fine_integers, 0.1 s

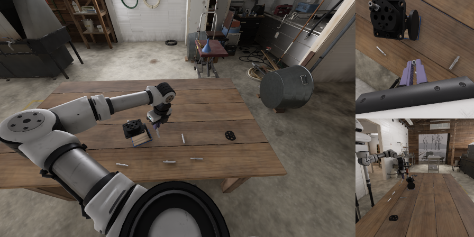R 665 86 953, 4 27 -96, 67 -72 -17, 9. Base. Camera 249 -4 1472, 67 -3 -75, -5 -100 0
66463,8564,95324,-27056,-10296,-2029,880,0,0,0

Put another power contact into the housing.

67891,13271,97268,-26509,-9016,-3713,0,1,25,0
